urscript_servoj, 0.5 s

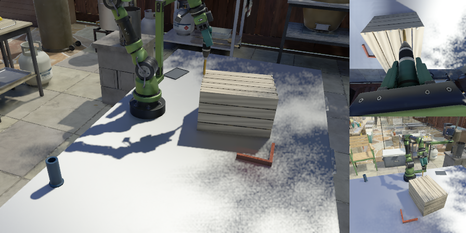R joints -9 -31 6 117 -20 83 -27, 249 83 346, 39 12 -91, -29 96 0, 39. Camera 542 -1176 745, -28 81 -51, 94 34 3
servoj([-0.1552, -0.5371, 0.0981, 2.0390, -0.3446, 1.4444, -0.4731])
rq_move(150)

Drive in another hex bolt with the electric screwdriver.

servoj([-0.1546, -0.5384, 0.1004, 2.0675, -0.3328, 1.4160, -0.4619])
rq_move(255)
